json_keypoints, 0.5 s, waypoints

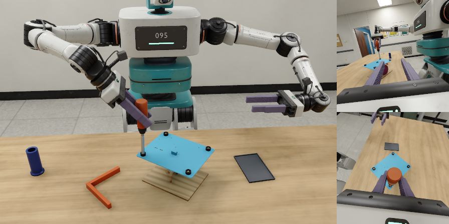R 532 -74 1009, 0 64 -77, 100 0 0, 37. L 381 317 962, -1 -100 2, -100 1 0, 60. Base. Camera 1355 -83 1503, -86 8 -50, 9 100 0
{"right": {"points": [532.2, -150.9, 1101.2, 503.8, -74.1, 1008.9, 560.9, -74.0, 1009.1]}, "left": {"points": [381.7, 436.8, 960.1, 340.9, 317.0, 962.2, 421.2, 316.6, 961.8]}, "base": [0.0, 0.0, 0.000]}

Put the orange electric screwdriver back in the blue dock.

{"right": {"points": [523.0, -190.1, 1140.1, 499.5, -112.7, 1048.3, 547.2, -112.7, 1048.5]}, "left": {"points": [381.4, 436.9, 960.4, 340.6, 317.1, 962.5, 421.0, 316.7, 962.1]}}
